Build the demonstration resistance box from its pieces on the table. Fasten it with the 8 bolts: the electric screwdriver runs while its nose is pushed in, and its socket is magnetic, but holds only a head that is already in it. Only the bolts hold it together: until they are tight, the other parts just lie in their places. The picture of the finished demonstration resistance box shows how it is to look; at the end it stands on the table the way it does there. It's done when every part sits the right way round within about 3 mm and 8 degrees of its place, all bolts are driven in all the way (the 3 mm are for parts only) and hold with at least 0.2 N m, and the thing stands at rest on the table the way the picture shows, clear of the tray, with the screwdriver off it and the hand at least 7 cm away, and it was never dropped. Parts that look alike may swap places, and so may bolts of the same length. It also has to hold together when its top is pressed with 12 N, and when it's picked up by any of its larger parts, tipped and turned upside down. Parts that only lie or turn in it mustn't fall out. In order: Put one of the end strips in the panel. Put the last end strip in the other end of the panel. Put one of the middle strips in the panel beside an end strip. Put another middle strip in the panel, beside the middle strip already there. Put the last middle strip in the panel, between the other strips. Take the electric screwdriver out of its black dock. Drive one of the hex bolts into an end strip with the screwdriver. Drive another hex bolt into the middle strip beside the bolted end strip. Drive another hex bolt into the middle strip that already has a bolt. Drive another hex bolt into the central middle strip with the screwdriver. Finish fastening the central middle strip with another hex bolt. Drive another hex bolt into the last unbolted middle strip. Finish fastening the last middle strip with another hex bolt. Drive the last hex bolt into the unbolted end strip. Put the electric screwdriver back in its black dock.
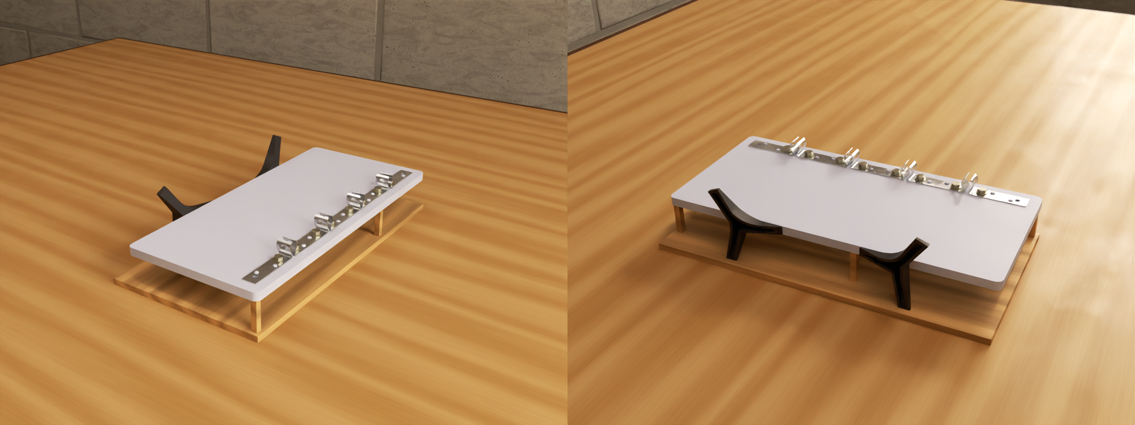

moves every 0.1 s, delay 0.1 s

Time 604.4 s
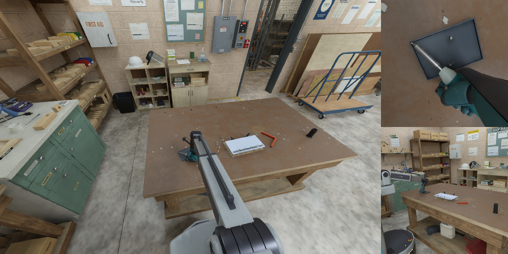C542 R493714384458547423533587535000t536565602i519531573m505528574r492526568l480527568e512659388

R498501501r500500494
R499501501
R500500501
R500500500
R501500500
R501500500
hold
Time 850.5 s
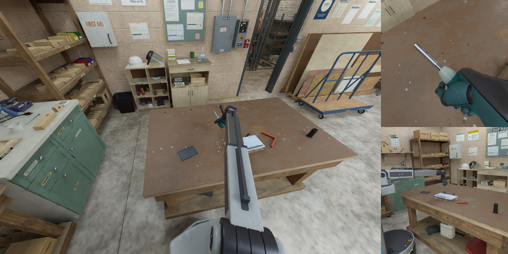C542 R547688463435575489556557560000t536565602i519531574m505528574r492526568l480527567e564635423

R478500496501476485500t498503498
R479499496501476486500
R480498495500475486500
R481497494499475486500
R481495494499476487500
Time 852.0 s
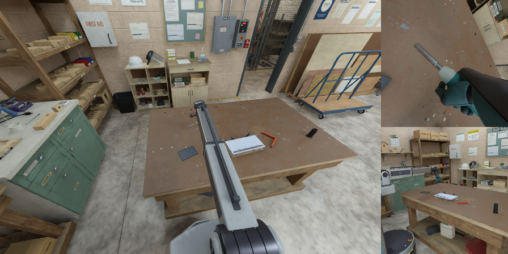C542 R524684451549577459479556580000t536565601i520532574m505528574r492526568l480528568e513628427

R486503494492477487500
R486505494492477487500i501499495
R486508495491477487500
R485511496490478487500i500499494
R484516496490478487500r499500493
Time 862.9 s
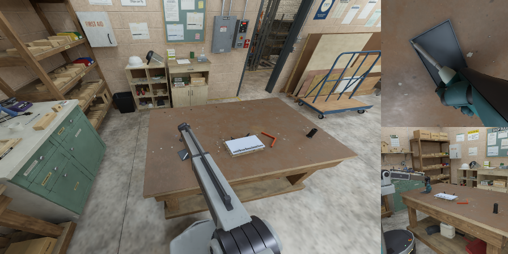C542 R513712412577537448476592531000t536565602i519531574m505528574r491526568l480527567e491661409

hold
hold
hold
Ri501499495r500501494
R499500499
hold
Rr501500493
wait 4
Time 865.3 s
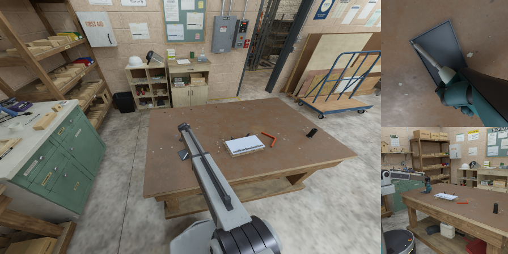C542 R513712412577537448476592531000t536565602i519531574m505528574r492526568l480527567e491661409

hold
hold
hold
hold
Rt498502500r499500494
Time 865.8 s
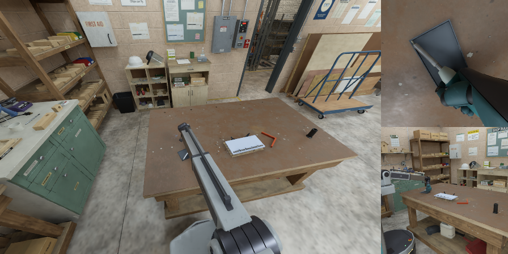C542 R513712412577537448476592531000t536565601i519531574m505528574r492526568l480527567e491661409

hold
Ri500500494
hold
Rr500500493
hold
hold
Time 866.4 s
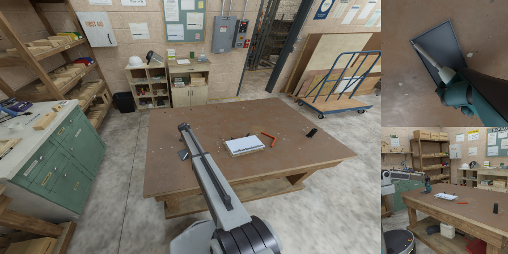C542 R513712412577537448476592531000t536565602i519532573m505528574r491526568l480527567e491661409

Rr501500493
Ri501499495
hold
hold
hold
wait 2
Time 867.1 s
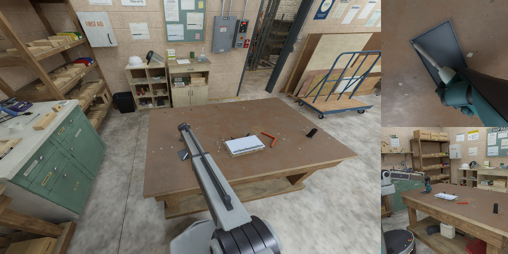C542 R513712412577537448476592531000t536565602i519532573m505528574r492526568l480527567e491661409

R500499500501500500500i502499495
R501499501
R502499502
R503499503500501500500
R503499502l503501485
R503499501501501500500
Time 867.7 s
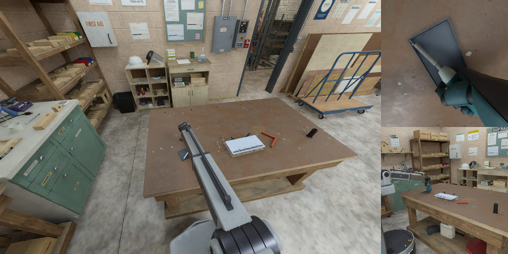C542 R514712413576537447477592531000t536565602i519532574m505528574r492526568l480528568e492661410

R502500499501501500500
R501500497
R499500497
R499500498i501499495
R499500498500501500500r499500494
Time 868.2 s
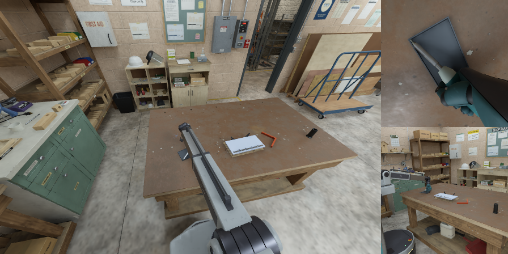C542 R514712412576537446477592532000t536565602i519532574m505528574r492526568l480528568e492661409

Rl502500485
R500499499
R500499499
Ri500499494
hold
hold
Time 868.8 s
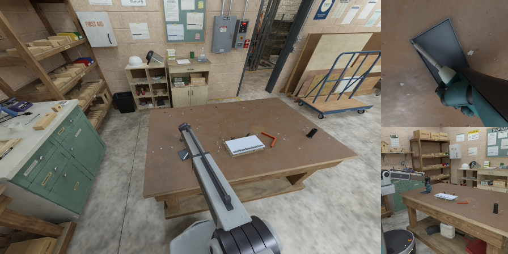C542 R514712411575537446478592532000t536565602i519532573m505528574r491526568l480527567e492661409

Rt499503499
Rr501500493
hold
hold
hold
Rt498503498i501498495
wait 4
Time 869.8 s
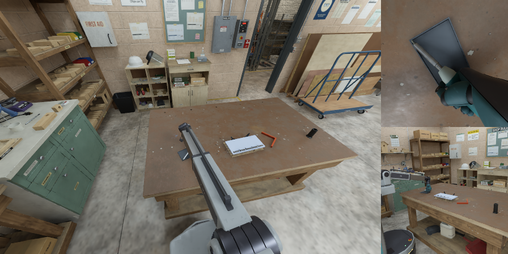C542 R514712411575537446478592532000t536565602i519531574m505528574r491526568l480527567e492661409

hold
Rr500500494
hold
Rt498502499
hold
Ri502499494
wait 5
Rr499500493
Ri501499494
hold
hold
hold
Rr500500493
hold
hold
hold
Rr501500493
Ri500500494
hold
hold
hold
Ri501499495
R499500499
hold
hold
R498501499t499503498
R498501498
R498501497r500500494
R498501497
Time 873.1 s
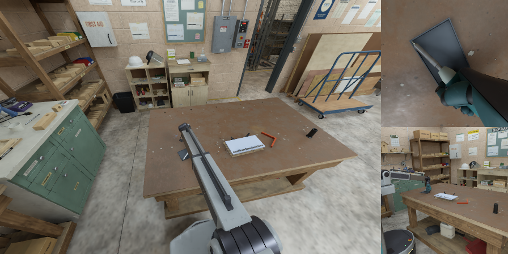C542 R514712411575537445478592532000t536565601i519532573m505528574r492526568l480527567e492661408

hold
R499501498
Ri502499495
R499500499t498502499
R498500499500498500500
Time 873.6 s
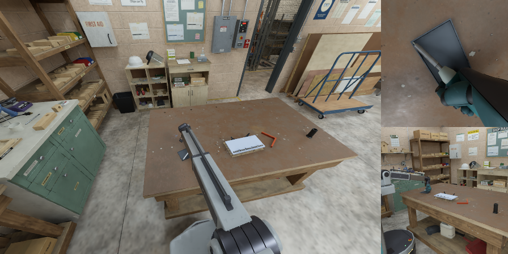C542 R513712410575538445477592532000t536566601i519532573m505528574r492526568l480527568e492661408

R498500500i501499495
R499500501
R500499501
R501499502
R501499502
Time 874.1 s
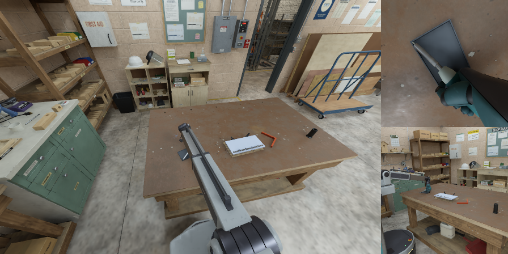C542 R513712411575538446477592532000t536565601i519532574m505528574r492526568l480527567e492661409

hold
Rr499500493
hold
R501499500501500500500
hold
hold
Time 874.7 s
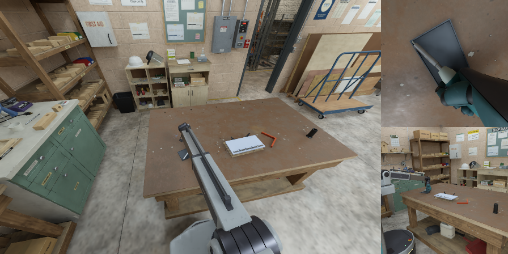C542 R514712411576537446477592532000t536565601i519532574m505528574r491526568l480527568e492661409

Ri500499495r500501493
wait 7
Rr501500493
hold
hold
hold
Ri501498494
Rr500500493
hold
hold
hold
hold
hold
hold
Rr499500493
hold
hold
hold
Ri502499495
Rr500500493
hold
hold
Rt498503499
hold
Ri501499495
Rr501500493
hold
hold
hold
Ri500499494
Rr500500493
hold
hold
hold
R501499502
R502496503501500499500
R504491504503500498500r499500493
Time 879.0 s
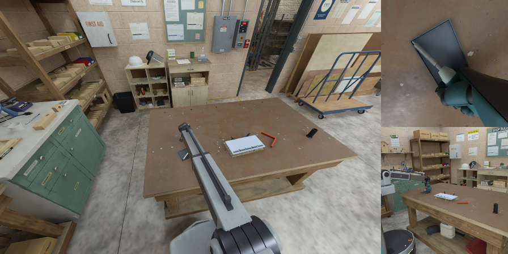C542 R514711412576537446478592532000t536565602i519531573m505528574r492526568l480527568e492661409

R505486505504500498500
R505481506505500497500i501499495
R505479506505500496500
R504483504504500497500
R503488503503500498500
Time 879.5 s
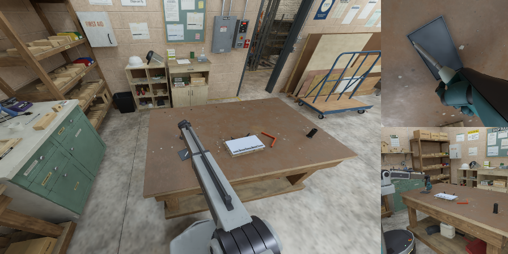C542 R516702414578537449484590540000t536565602i519531574m505528574r491526568l480527568e491653408

Rr500500493
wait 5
Rr501500493
hold
hold
hold
hold
Rt498502498
Rr500500493l503501485
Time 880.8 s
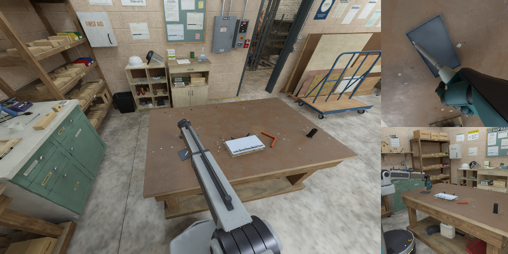C542 R517701415578536450485590541000t536565602i519531574m505528574r492526568l480527568e491652408

Ri502499495
hold
hold
hold
Rt498502500r499500493
Ri501499494l502500485
hold
hold
hold
hold
Ri500499494
Rr500500493
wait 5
Rr501500493
hold
hold
Ri501499495
hold
hold
Rr500500493
hold
Rt499503498
hold
hold
Rr499500493
hold
hold
Rt498502499
R504498501
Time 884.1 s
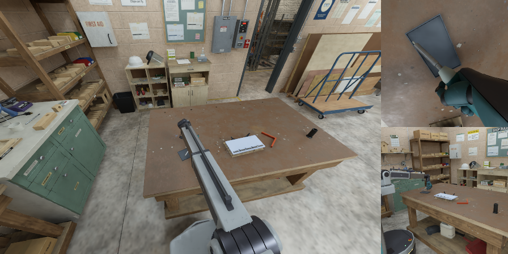C542 R517701415578536450485590541000t536566601i519532574m505528574r491526568l480527568e491652408

R509496503501502499500
R518493506503504497500r500500493
R528490509504506495500
R538487511505507494500
R545485512506509492500
